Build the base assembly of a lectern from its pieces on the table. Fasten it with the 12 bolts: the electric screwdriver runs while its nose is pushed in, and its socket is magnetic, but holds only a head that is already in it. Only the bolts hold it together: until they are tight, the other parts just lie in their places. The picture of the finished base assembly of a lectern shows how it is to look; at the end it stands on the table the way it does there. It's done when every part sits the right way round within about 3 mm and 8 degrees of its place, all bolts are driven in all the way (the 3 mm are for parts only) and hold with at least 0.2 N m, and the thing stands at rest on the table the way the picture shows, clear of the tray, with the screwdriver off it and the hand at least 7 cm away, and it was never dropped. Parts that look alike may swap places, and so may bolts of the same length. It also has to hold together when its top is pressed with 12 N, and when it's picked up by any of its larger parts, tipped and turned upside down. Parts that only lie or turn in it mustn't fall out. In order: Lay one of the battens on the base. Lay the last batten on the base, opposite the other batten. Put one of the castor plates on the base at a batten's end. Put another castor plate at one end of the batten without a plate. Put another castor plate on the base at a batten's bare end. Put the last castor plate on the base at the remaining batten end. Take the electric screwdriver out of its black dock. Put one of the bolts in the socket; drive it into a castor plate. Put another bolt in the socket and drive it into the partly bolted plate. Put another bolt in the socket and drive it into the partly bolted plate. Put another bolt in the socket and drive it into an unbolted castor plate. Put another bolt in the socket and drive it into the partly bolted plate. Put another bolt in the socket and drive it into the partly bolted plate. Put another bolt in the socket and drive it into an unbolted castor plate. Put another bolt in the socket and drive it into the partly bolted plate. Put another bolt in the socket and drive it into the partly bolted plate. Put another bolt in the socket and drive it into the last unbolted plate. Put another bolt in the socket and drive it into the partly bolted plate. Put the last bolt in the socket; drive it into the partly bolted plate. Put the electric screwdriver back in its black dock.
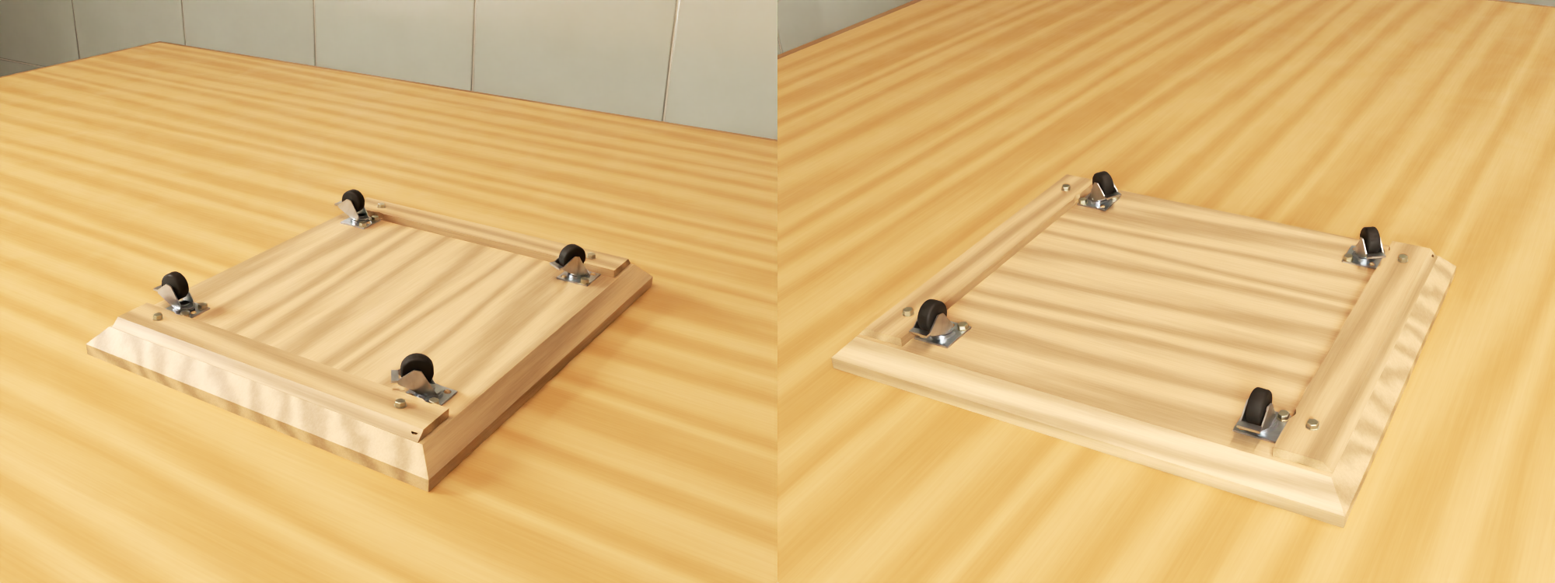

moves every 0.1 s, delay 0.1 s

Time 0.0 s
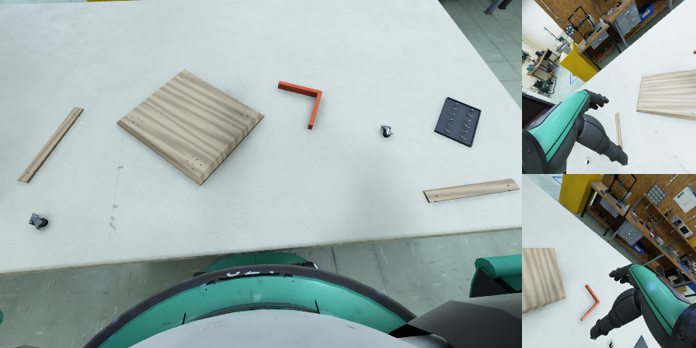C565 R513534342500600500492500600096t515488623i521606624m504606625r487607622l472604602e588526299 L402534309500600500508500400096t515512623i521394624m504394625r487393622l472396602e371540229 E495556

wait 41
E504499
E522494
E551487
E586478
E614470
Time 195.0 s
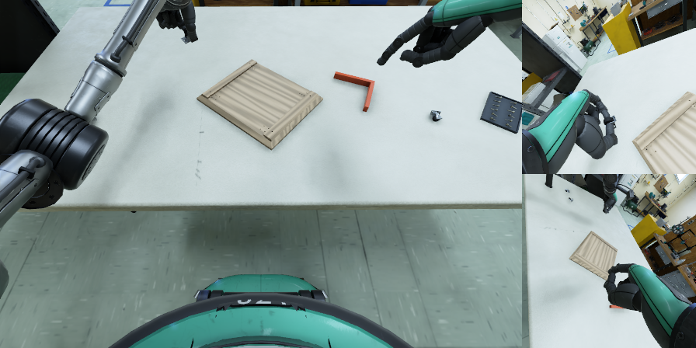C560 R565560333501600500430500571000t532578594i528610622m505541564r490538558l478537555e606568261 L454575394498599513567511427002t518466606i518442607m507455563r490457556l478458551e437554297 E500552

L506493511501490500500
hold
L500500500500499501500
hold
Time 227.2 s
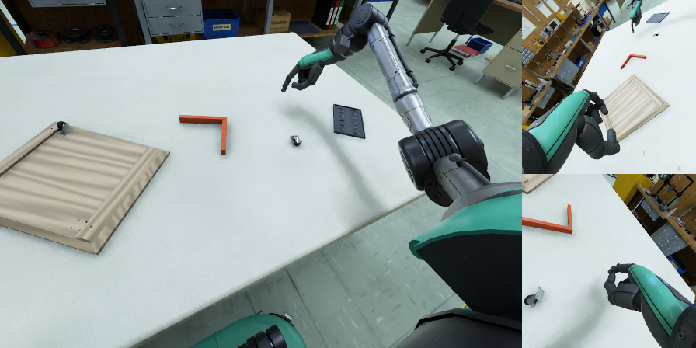C552 R540588395504600491417509555000t532578594i528610622m505541564r490538558l478537555e576558310 L396542281500600500468500405017t517476606i517430608m507456574r490460566l478460559e380552200 E473540

R500471499501500501500e491470496 L501473498501500501500e504470493
R500473498e491467495 L501473498e505469493
R500474499e489465496 L500474500e506469494
R500478500e488467496 L499478501e506473496
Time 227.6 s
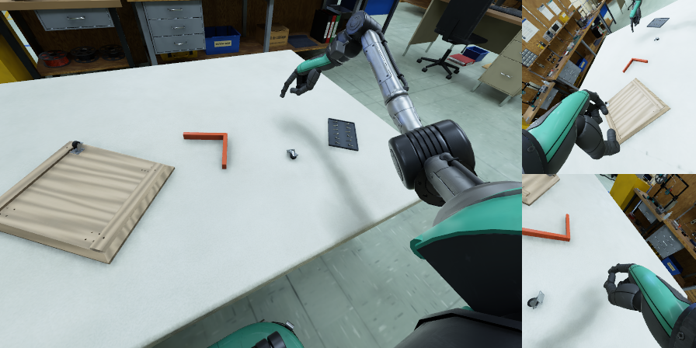C549 R537588401503600492417507555000t532578594i528610622m505541564r490538558l478537555e570557315 L394543286499600501468501405017t517476606i517430608m507456574r490460566l478460559e379550203 E473540

R500486500500500499500e489473496 L499485502499500499500e506480498
R500494500e490483497 L499493501
R500500500 L500499501
hold
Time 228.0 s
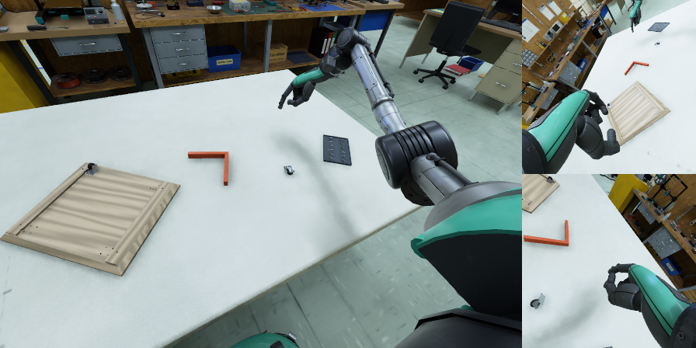C547 R535594405504600492417508555000t532578594i528610622m505541564r490538558l478537555e564560318 L391548290500600500469500405017t517476606i517430608m507456574r490460566l478460559e379555205 E473540

hold
R499498501500500500500 L500498500
hold
hold
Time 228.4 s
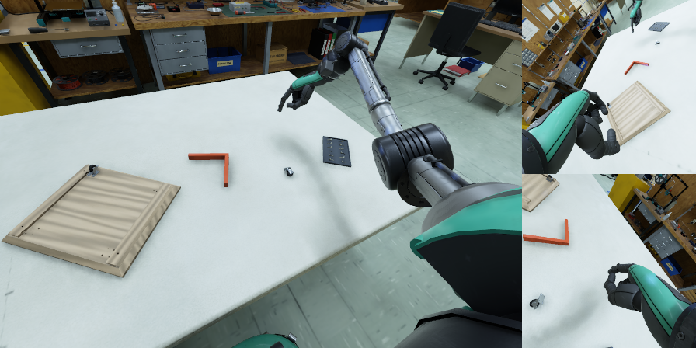C547 R535594405504600491417508555000t532578594i528610622m505541564r490538558l478537555e564559317 L391548290500600500469500405017t517476606i517430608m507456574r490460566l478460559e379555205 E473540

B500501500
B501510500
B502521500
B502526500
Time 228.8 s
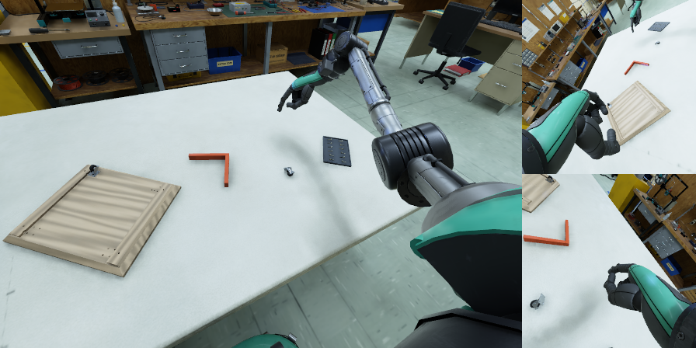C547 R534594404504600491417508555000t532578594i528610622m505541564r490538558l478537555e561559316 L391547290499600500468500405017t517476606i517430608m507456574r490460566l478460559e376554204 E473540

B501521500
hold
hold
hold
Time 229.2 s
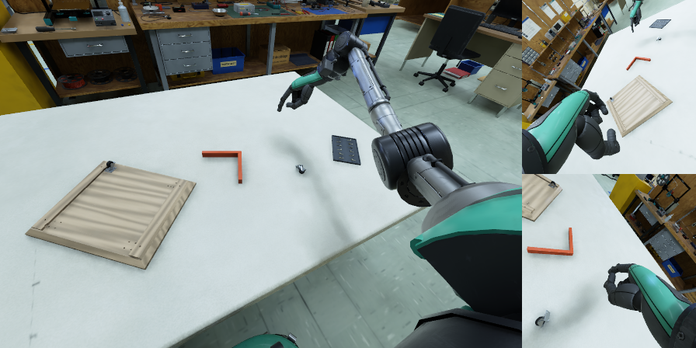C547 R535593405505600492417509555000t532578594i528610622m505541564r490538558l478537555e566560318 L391548290501600501469501405017t517476606i517430608m507456574r490460566l478460559e381555206 E473540

hold
hold
hold
R500499499
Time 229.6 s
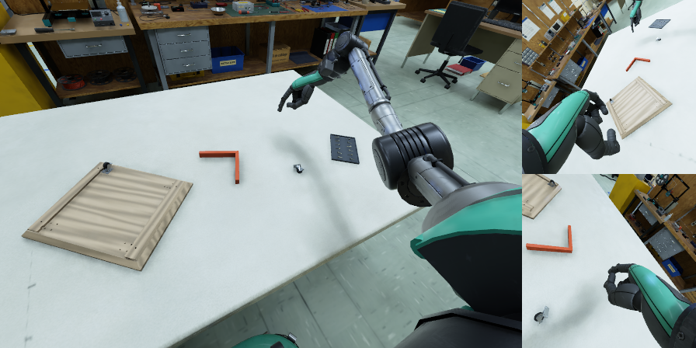C547 R535594405504600491417508555000t532578594i528610622m505541564r490538558l478537555e564559317 L391548290500600500469500405017t517476606i517430608m507456574r490460566l478460559e379555205 E473540

hold
hold
hold
hold
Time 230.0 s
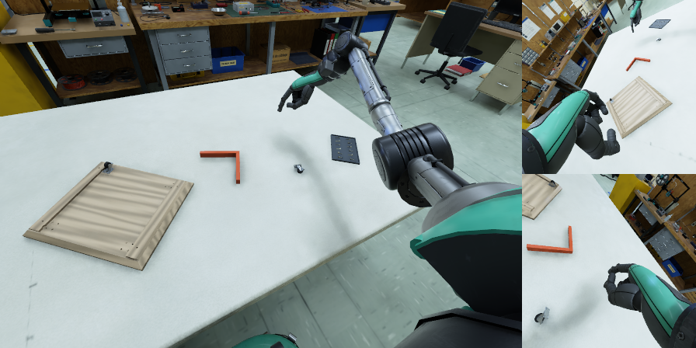C547 R535594405504600491417508555000t532578594i528610622m505541564r490538558l478537555e564560317 L391548290500600500469500405017t517476606i517430608m507456574r490460566l478460559e379554205 E473540

hold
hold
R500503500
R500510501501500501500
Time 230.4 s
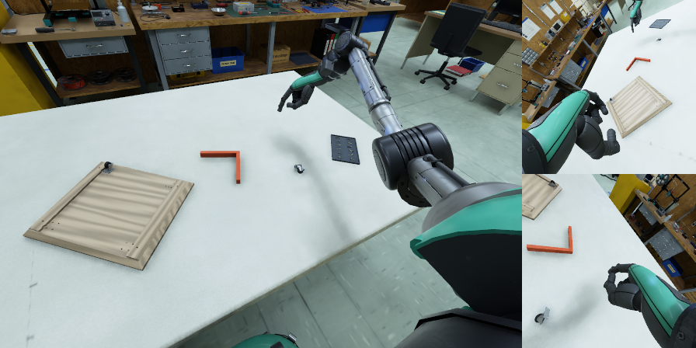C547 R535594405504600491417508555000t532578594i528610622m505541564r490538558l478537555e564560317 L391548290500600500469500405017t517476606i517430608m507456574r490460566l478460559e379555205 E473540

R499519501502500501500
R499529501503500501500
R499537501504500502500
R499540502504500502500
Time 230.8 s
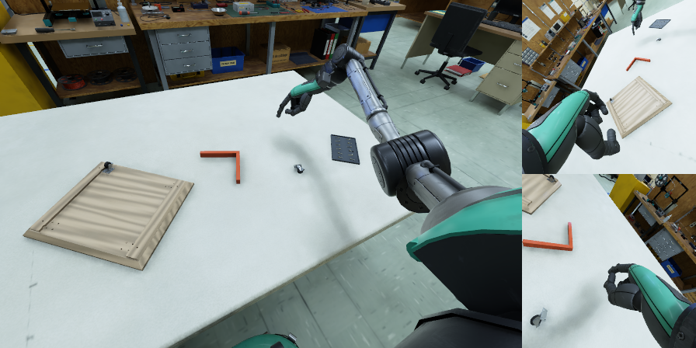C547 R534604405503600495417505555000t532578594i528610622m505541564r490538558l478537555e564565315 L391548290500600500469500405017t517476606i517430608m507456574r490460566l478460559e379555205 E473540

R499536502504500502500
R499528502503500501500
R499519502502500501500
R500509501
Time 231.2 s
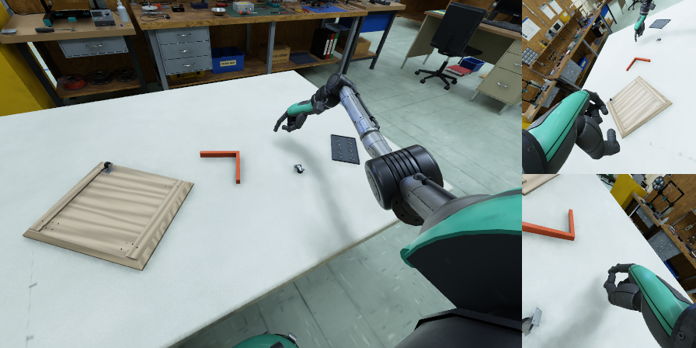C547 R534618406500600499416501555000t532578594i528610622m505541564r490538558l478537555e562568313 L391548290500600500469500405017t517476606i517430608m507456574r490460566l478460559e379554205 E473540

hold
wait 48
Rt500500501
Rt500492510i498500500m500500501
Rt497471525i493498501m501500503r500500502
